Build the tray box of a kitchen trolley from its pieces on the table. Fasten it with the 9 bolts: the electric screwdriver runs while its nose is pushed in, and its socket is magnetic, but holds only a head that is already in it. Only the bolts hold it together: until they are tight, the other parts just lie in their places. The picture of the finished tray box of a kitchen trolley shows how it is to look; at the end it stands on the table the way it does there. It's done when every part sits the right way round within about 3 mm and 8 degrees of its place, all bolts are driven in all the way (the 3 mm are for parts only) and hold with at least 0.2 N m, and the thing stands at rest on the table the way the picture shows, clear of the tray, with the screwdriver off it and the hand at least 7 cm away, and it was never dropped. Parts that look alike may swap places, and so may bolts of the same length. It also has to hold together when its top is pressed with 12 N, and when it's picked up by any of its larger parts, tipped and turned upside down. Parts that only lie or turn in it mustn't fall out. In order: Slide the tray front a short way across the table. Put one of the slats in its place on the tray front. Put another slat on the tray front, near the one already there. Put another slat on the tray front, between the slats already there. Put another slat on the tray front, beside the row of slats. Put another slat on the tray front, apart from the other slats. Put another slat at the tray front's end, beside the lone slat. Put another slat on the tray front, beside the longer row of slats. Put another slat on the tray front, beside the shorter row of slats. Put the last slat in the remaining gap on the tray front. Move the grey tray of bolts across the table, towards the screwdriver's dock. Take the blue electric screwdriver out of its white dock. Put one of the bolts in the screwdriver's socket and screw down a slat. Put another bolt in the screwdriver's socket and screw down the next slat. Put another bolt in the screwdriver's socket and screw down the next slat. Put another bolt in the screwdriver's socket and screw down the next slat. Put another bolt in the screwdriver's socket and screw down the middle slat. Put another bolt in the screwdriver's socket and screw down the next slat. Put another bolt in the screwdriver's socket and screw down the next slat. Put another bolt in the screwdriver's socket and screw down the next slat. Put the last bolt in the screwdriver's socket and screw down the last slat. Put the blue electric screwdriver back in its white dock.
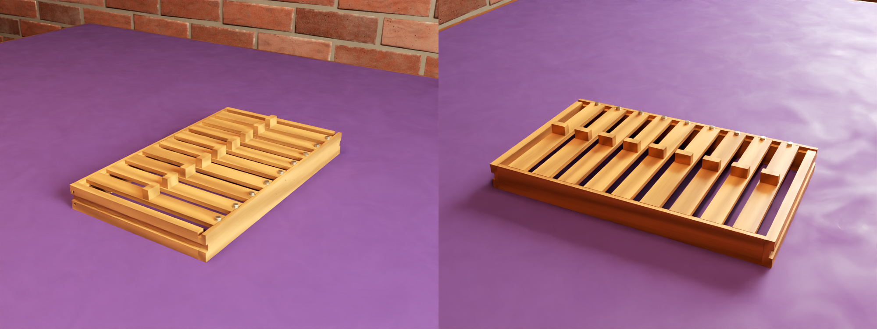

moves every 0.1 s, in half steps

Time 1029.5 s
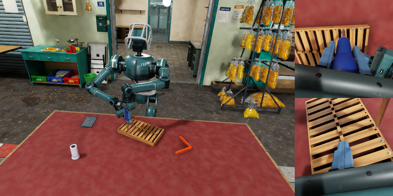C528 R471703530565561454443499418000e379666599 L471678506502600501429500571036e532626546

hold
hold
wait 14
L500500500
L500502500
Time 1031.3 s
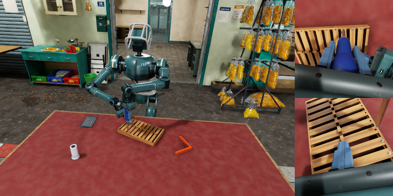C528 R471703530565561454443499418000e379666599 L471678506502600501429500571036e532626546

L500506500
L500506500
L502504501
L502502501
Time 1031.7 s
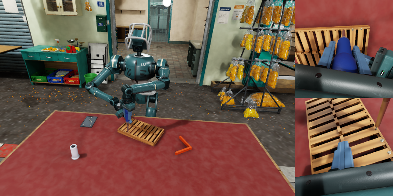C528 R471703530565561454443499418000e379666599 L471679506502600501429500571036e532627546

hold
L500502500
hold
L500502500
